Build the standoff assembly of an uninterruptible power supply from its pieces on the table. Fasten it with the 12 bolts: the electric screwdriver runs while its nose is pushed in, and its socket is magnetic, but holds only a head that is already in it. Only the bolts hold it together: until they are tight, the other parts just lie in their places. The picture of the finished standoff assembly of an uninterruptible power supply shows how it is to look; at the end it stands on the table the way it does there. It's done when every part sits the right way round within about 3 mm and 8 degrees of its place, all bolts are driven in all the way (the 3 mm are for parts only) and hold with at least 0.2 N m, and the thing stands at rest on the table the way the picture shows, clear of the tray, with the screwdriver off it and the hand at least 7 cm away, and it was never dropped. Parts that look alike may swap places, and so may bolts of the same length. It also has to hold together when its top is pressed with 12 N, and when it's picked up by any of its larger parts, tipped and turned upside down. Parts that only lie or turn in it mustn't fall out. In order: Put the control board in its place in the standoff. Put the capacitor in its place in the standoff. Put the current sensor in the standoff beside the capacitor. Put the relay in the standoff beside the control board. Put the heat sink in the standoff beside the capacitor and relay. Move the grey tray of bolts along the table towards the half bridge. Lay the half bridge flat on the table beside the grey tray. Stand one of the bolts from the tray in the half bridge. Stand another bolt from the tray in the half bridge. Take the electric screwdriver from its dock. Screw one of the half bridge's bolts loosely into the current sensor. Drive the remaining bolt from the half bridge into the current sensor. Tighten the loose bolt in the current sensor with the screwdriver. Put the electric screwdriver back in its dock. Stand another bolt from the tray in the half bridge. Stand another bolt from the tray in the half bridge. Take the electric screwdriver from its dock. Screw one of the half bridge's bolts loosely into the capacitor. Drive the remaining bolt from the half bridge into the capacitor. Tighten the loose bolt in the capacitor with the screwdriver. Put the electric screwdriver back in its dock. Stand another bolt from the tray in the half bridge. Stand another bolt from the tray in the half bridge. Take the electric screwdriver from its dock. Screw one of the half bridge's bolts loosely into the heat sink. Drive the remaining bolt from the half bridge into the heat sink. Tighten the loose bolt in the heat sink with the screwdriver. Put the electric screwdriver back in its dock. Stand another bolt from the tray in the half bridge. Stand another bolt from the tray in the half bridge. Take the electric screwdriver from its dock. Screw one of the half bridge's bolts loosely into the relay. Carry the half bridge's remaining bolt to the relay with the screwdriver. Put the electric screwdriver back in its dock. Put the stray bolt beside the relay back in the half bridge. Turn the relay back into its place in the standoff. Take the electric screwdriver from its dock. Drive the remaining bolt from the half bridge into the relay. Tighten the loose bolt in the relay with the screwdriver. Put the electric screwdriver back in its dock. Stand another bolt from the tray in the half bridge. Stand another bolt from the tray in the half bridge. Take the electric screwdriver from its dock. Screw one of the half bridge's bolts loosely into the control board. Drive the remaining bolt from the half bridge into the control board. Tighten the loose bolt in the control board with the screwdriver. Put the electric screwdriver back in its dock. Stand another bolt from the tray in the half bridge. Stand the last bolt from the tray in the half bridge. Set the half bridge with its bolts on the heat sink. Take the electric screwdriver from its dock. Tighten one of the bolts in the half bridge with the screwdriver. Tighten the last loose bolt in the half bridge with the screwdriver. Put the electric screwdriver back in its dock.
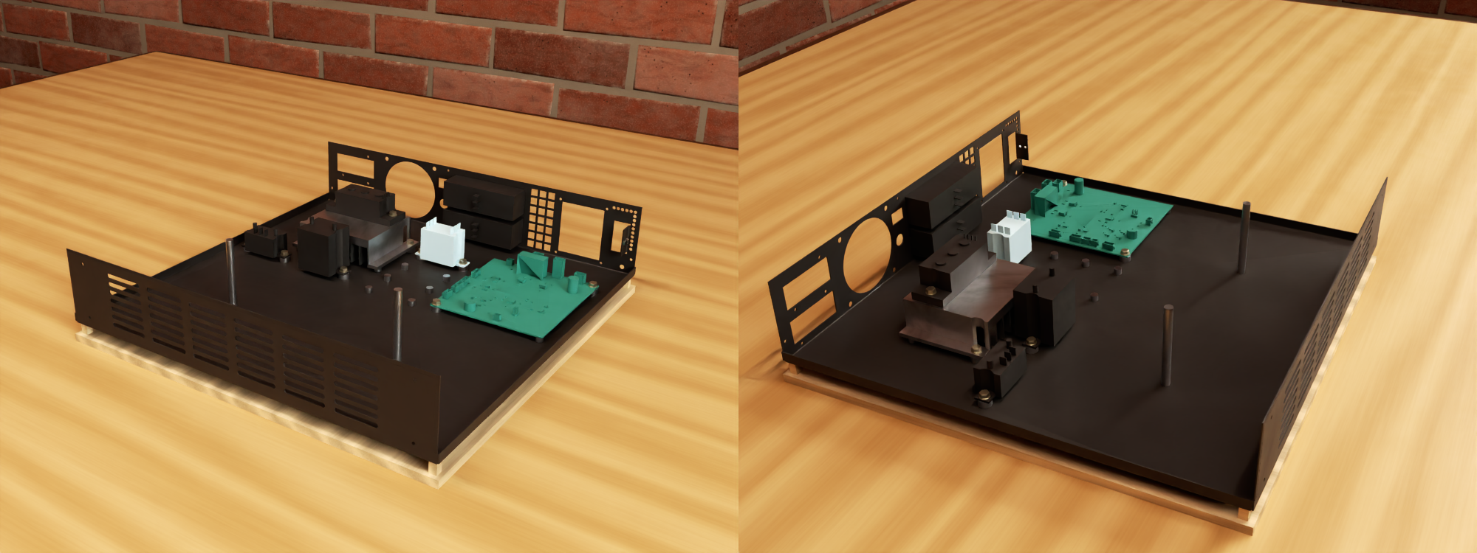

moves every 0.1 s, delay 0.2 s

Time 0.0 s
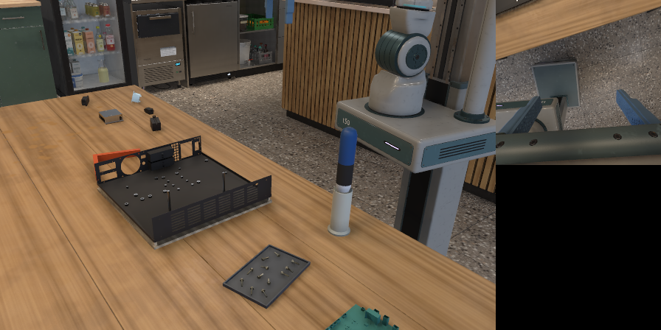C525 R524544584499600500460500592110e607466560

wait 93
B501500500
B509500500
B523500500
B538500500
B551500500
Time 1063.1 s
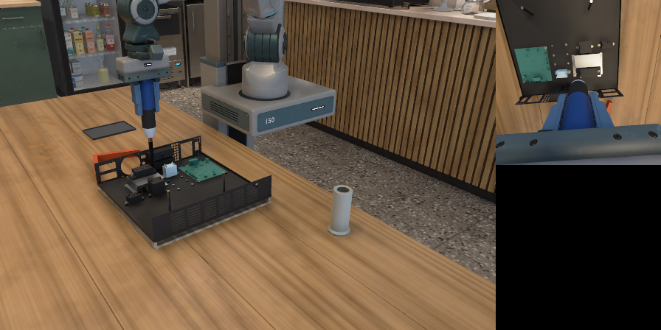C525 R442585500500600499420499440032e500481549

hold
hold
hold
hold
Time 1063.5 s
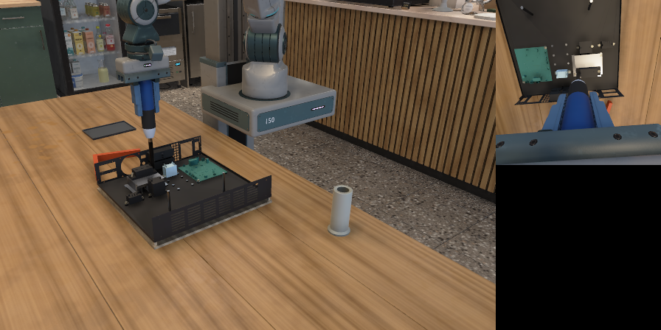C525 R442586500500600499420499440032e500481549

hold
hold
hold
R500503500
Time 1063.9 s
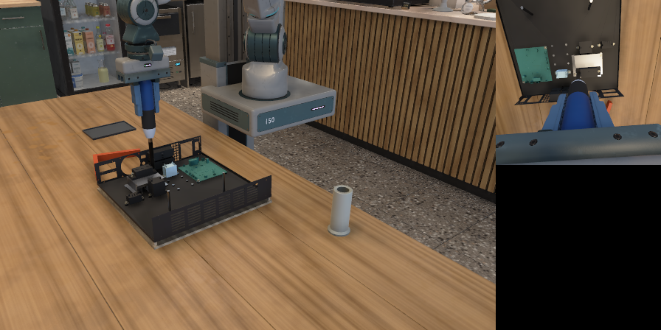C525 R442586500500600499420499440032e500481549

R500504500
hold
hold
R500503500
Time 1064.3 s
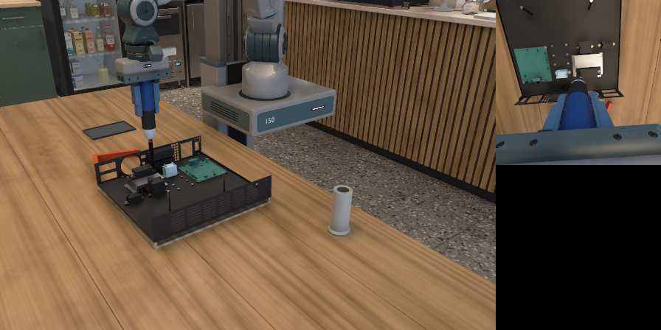C525 R442586500500600499420499440032e500481549

hold
hold
R500503500
hold
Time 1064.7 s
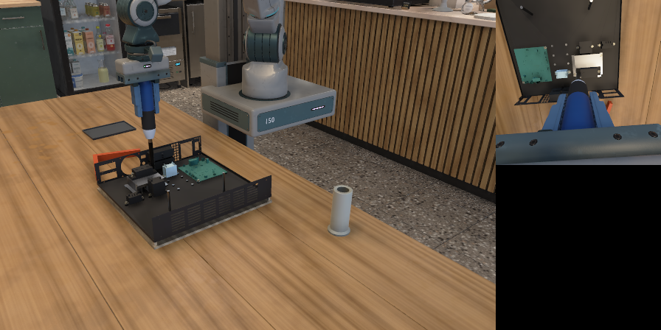C525 R442586500500600499420499440032e500481548

hold
R501503500
hold
R500503500
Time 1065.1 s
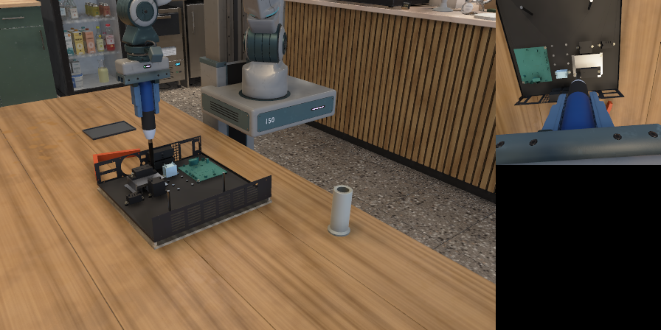C525 R442586500500600499420499440032e500482548

hold
R500503500
hold
R501503500
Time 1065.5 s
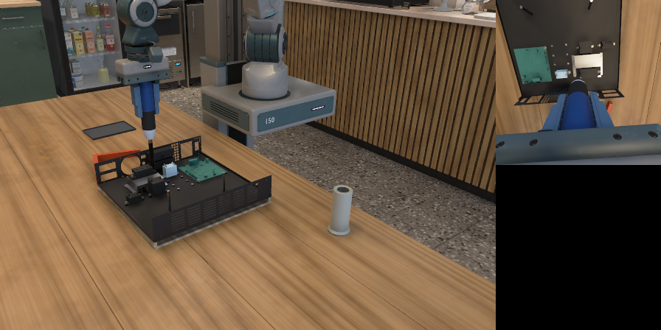C525 R442587500500600499420499440032e500482548

hold
hold
R501503500
R501504500
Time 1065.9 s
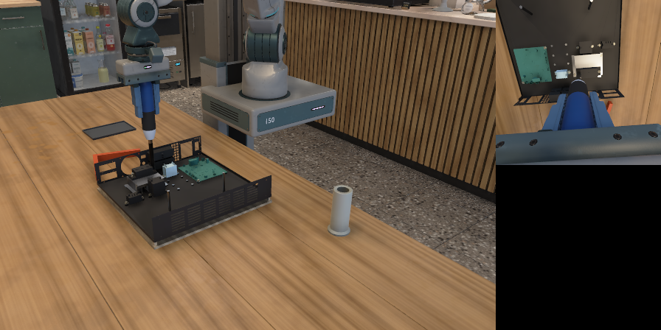C525 R442587500500600499420499440032e500482548

hold
hold
hold
R500503500
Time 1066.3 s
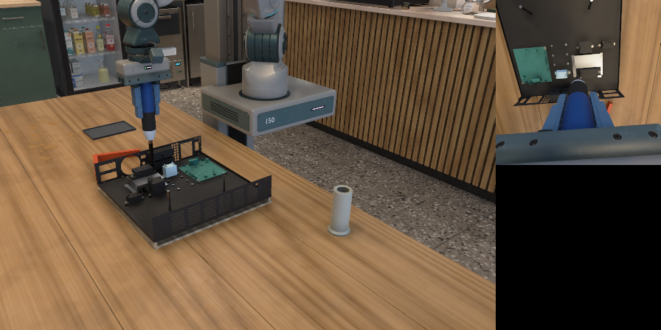C525 R442587500500600499420499440032e500482548

hold
hold
hold
hold
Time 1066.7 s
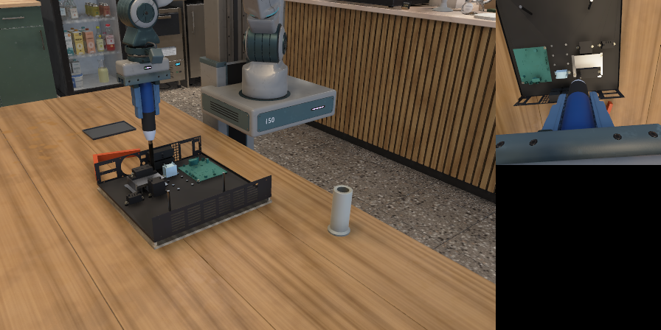C525 R442587500500600499420499440032e500482548

hold
hold
hold
hold
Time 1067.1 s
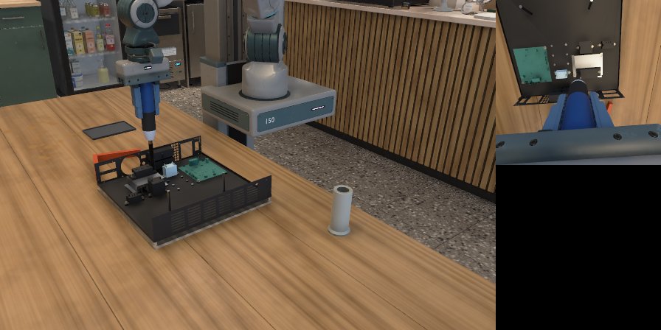C525 R442587500500600499420499440032e500482548

hold
hold
hold
hold
